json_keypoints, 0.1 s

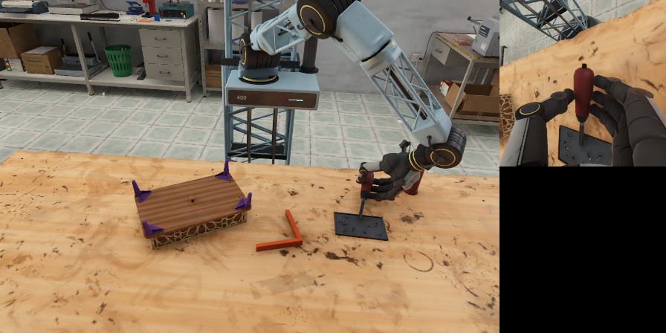R 466 386 61, -44 -44 -78, 7 85 -53, 29, tips 0 -27 175, 30 26 177, 0 26 177, -30 24 178. Camera 1359 60 702, -83 -6 -56, -8 100 2
{"arm": {"points": [519.7, 439.4, 154.0, 464.5, 365.2, 73.6, 468.1, 407.1, 47.7], "thumb": [0.0, -26.6, 175.4], "index": [30.3, 25.8, 177.4], "middle": [0.0, 26.0, 177.5], "ring": [-30.3, 23.8, 177.7]}}

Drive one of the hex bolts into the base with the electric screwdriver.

{"arm": {"points": [523.4, 438.2, 152.5, 469.8, 369.5, 68.2, 472.6, 398.8, 49.7], "thumb": [0.0, -7.1, 167.7], "index": [30.3, 15.0, 174.1], "middle": [0.0, 14.2, 173.6], "ring": [-30.3, 15.3, 175.2]}}
